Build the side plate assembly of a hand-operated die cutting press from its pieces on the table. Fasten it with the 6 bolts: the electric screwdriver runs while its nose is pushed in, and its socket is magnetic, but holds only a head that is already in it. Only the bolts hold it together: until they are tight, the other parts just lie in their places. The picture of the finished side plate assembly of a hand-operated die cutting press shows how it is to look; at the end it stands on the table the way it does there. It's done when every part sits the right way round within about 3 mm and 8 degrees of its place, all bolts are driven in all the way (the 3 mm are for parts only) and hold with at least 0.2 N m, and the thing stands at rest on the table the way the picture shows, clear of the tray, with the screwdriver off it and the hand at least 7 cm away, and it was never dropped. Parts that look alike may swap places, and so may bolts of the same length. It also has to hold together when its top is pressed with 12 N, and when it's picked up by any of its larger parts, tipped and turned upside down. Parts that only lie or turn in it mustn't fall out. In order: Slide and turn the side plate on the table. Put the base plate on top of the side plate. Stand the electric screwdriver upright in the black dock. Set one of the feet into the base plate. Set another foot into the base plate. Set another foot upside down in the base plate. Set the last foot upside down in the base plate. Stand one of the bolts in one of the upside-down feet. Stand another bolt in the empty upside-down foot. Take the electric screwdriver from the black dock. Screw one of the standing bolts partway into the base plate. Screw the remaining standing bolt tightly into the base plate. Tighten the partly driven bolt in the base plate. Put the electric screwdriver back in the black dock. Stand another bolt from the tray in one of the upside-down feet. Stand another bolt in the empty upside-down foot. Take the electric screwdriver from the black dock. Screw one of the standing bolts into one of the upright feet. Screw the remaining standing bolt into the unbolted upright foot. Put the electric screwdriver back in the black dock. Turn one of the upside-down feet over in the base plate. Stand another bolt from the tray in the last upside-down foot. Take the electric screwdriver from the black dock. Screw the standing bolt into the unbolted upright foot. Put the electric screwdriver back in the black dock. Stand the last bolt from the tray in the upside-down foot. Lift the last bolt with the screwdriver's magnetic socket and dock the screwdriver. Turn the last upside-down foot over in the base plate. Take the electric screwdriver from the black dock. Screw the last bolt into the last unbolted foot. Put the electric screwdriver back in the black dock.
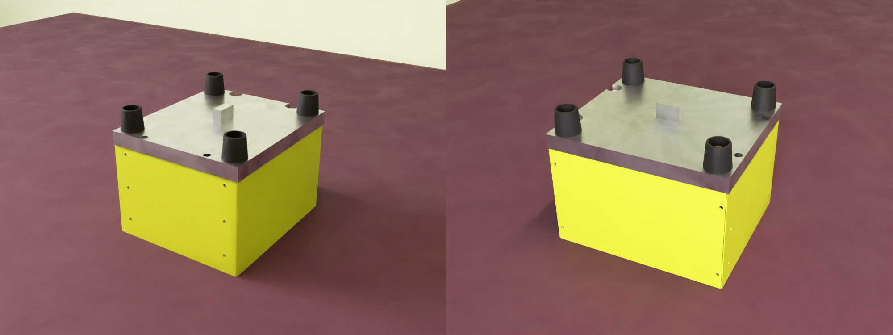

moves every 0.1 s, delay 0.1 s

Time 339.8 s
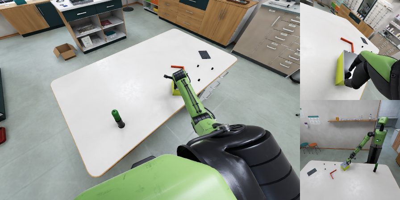C556 R552662390501600501546499589017t515525624i515569625m507545567r490541561e562622297 E478556

R500497500
R500490500500501500500m500500502r500500502
R500481500500503500500m500500502
R499472500500504500500m500500502
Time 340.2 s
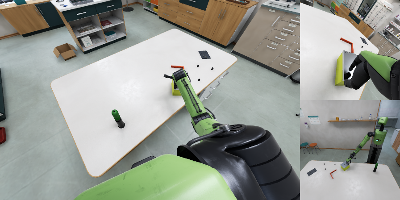C556 R552660390501600501547499588019t515524624i515571625m506544571r490540565e562621297 E478556

R499471500500504500500
R500477500500503500500m500500501
R500487500500502500500m500499501
R500494500
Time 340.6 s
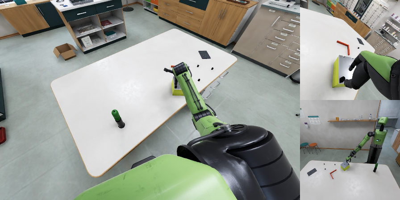C556 R551649390501600501551499586018t515524624i515571625m506544573r490540566e563619300 E478556

R500499500m500500501
Rm500500501
hold
hold
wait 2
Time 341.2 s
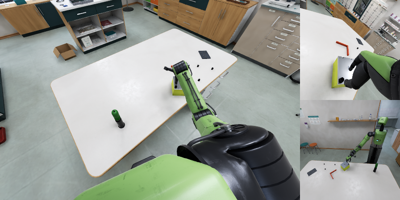C556 R551648390501600501552499585018t515524624i515571625m506543574r490540566e563619300 E478556

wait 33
B500500498
R503500499500501500500 B500500492
R510500497500503499500 B500500481
R518501495500504498500 B500500469
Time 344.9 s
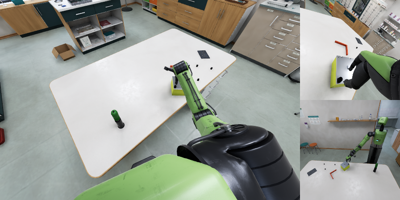C556 R553648390501600501553499585018t515524624i515571625m506543574r490540566e563619301 E478556

R523501493500505497500 B500500458
R524501492501506497500 B500500449
R523502492501506498500 B500500440
R520502493501506498500 B500500433
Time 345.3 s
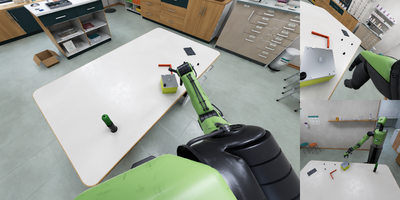C556 R562649387505600501559496580018t515524624i515571625m506543574r490540566e567618299 E478556

R519501493500505498500 B500500427
R515501494500504498500 B500500424
R512501495501503498500 B500500421
R508500496 B500500420
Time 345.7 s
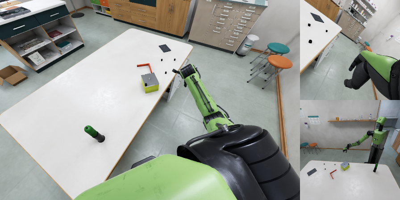C556 R569649385508600501565494576018t515524624i515571625m506543574r490540566e571617298 E478556

R505499498500501499500 B500500421
R501499499 B500500423
R497499501500499500500 B500500428
R493499502500498501500 B500500434
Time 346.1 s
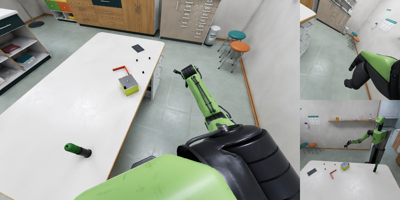C556 R571649384509600502566493575018t515524624i515571625m506543574r490540566e573617297 E478556

R489499504500498501500 B500500441
R486498505499497502500 B500500449
R483498506499496502500 B500500460
R480498507499495502500 B500500470
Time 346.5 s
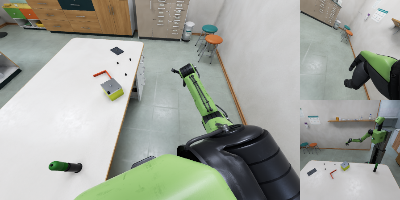C556 R566649386506600501563495578018t515524624i515571625m506543574r490540566e571617297 E478556

R477498508500494502500 B500500481
R476498507500493503500 B501500492
R476498507500494503500 B507500499
R480499506499495502500 B519500501
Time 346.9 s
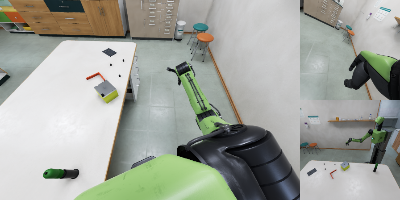C556 R556648389502600501555498583018t515524624i515571625m506543574r490540566e566618299 E478556

R486500505499497501500 B533500500
R493502505 B546500500
B555500500
B561500500
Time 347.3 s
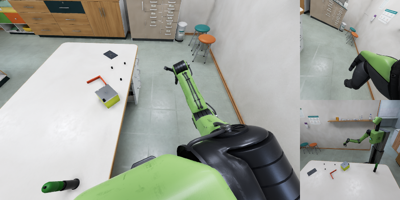C556 R551648390501600501552499585018t515524624i515571625m506543574r490540566e564619298 E478556

R499500500500500500500 B563500499
R500500500 B562500499
B557500499
R501500499 B550500499
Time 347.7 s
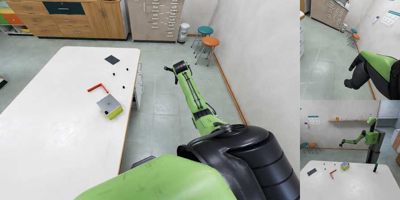C556 R552648390501600501552499585018t515524624i515571625m506543574r490540566e564619297 E478556

B539500499
B526500500
R500498498 B512500500
R498498498500499500500 B503500506
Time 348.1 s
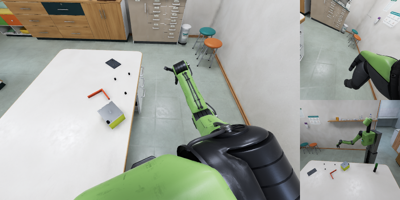C557 R552648390501600500552499585018t515524624i515571625m506543574r490540566e563619299 E478556

R492498499500498501500 B499500518
R481498504500495502500 B499500533
R472499508500493503500 B500500547
R468499508500492503500 B500500558
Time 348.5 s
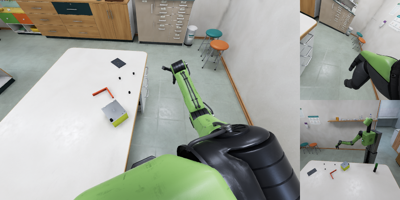C556 R546648392499600500548501588018t515524624i515571625m506543574r490540566e561619301 E478556

R470499506499493503500 B500500567
R476498504499494502500 B500500572
R482499502500495502500 B500500574
R488500502 B500500574
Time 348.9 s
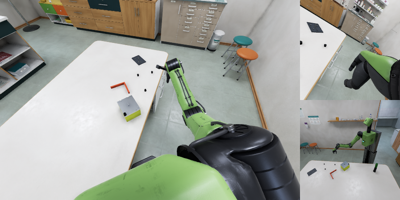C556 R535647394495600499539503592018t515524624i515571625m506543574r490540566e554619303 E478556

B500500570
R502500499 B500500563
R511500497500502499500 B500500553
R519500496500505498500 B500500542
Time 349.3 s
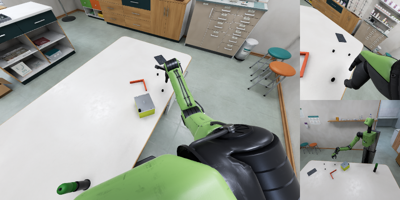C556 R534647394495600499538503592018t515524624i515571625m506543574r490540566e552619303 E478556

R524500495501506498500 B500500528
R529501494501507497500 B500500513
R531501493501508497500
R528501493501507497500
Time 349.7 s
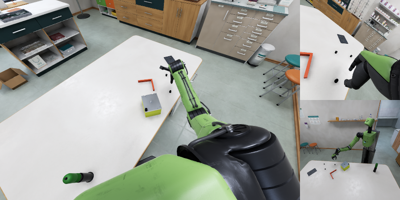C556 R545648392499600500547501588018t515524624i515571625m506543574r490540566e557619302 E478556

R518500495500505498500
R509500498
hold
hold
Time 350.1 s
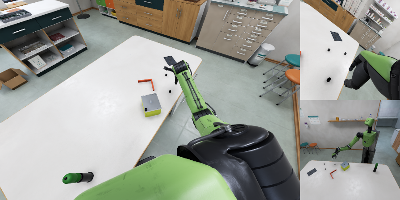C556 R551648390501600500552499585018t515524624i515571625m506543574r490540566e562619301 E478556

R500500500500500500500
hold
hold
hold
R500502501t500499500
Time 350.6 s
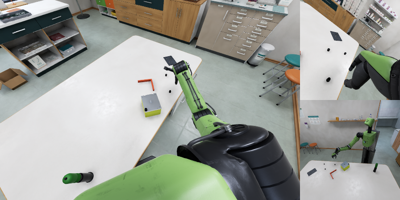C556 R551648390501600500552499585018t515524624i515571625m506543574r490540566e562619301 E478556

R499508502500498500500
R498517505500496500500i500501500
R496529508500493500500
R494538510500491500500t500499500
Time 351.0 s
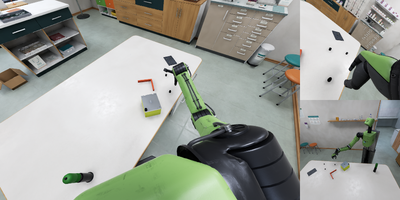C556 R551653392501600500549499587019t515523624i515571625m506543574r490540566e562619301 E478556

R493541509500491500500
R493537508500491500500
R495529505500493500500
R496519503501496500500
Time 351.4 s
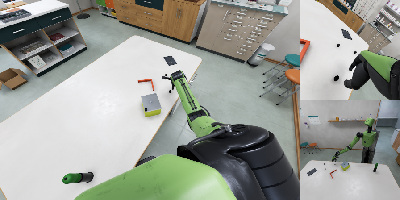C556 R548670396501600499537500593020t515522624i515572625m506543574r490540566e557621300 E478556

R499509501501498500500
hold
hold
hold
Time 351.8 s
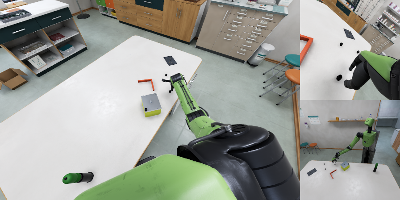C556 R548673396501600500534499594020t515522624i515572625m506543574r490540566e556621300 E478556

hold
hold
hold
hold
hold
hold
hold
hold
R499500500
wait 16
R498504500500499500500
R496508501500498500500
R494514502500496500500
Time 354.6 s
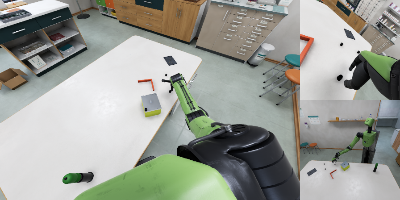C556 R547674396501600500533499594020t515522624i515572625m506543574r490540566e555621300 E478556

R493518503500495500500
R494518502500496500500
R496514502501497500500
R498510501
